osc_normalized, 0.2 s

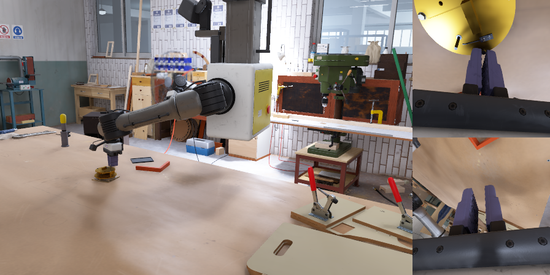R 489 -324 266, -7 60 -80, -34 -77 -54, 14. L 604 47 61, 0 0 -100, 88 -48 0, 5. Base. Camera -440 1363 557, 39 -90 -22, -92 -40 1

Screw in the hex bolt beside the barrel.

[0.000, 0.000, 0.000, 0.000, 0.000, 0.000, 0.71, -0.025, 0.025, -0.001, 0.000, 0.014, -0.623, 0.88, 0.000, 0.000, 0.000]
